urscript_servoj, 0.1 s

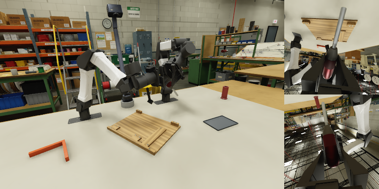R joints 44 20 112 -60 28 15, 300 145 1001, -29 95 15, -96 -29 -2, 52. L joints 8 -20 108 67 48 -57, 291 181 969, 22 -71 -67, 96 28 2, 35. Camera 891 -222 1161, -88 34 -33, 38 93 -5
servoj([0.7639, 0.3418, 1.9561, -1.0478, 0.4881, 0.2609]) # right
rq_move(79) # right
servoj([0.1336, -0.3518, 1.8800, 1.1769, 0.8347, -0.9919]) # left
rq_move(136) # left

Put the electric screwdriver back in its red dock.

servoj([0.7499, 0.3397, 1.9657, -1.0662, 0.4681, 0.2737]) # right
servoj([0.1385, -0.3535, 1.8807, 1.1726, 0.8367, -0.9819]) # left
rq_move(170) # left
